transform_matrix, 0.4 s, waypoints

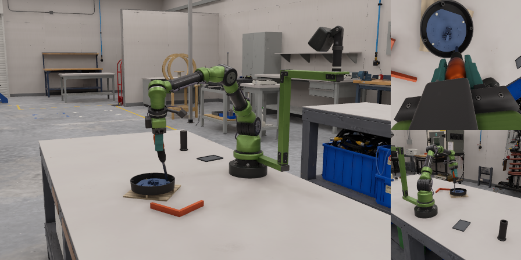R 455 118 194, -11 -31 -94, -21 -92 33, 35. Camera 932 1552 513, -39 -90 -17, -92 40 0
matrix: 0.971 -0.212 -0.107 0.455 -0.235 -0.921 -0.310 0.118 -0.033 0.326 -0.945 0.194; gripper: 0.035

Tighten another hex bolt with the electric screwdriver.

matrix: 0.967 -0.251 0.047 0.458 -0.240 -0.956 -0.167 0.121 0.087 0.150 -0.985 0.218; gripper: 0.000
